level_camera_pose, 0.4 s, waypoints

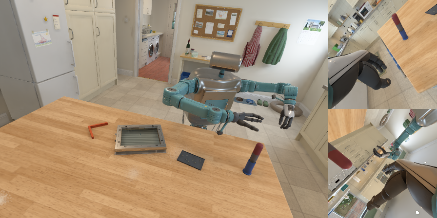R 517 429 700, 82 0 -58, 58 0 82, 96, tips 15 -12 123, 21 105 124, 4 106 126. L 822 542 905, 0 100 0, 18 0 98, 30, tips 15 -24 124, 24 -70 125, 7 -69 125. Base. Camera 1501, 5 48 87, 99 -10 0
R629607425582500442558500582096t500500500i500500500m500500500 L706636476500600500518500598030t500500500i500500500m500500500 B500500500

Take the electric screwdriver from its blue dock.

R629609425582500442558500582096m500501500 L706636476500600500518500598031t500501500i500500501
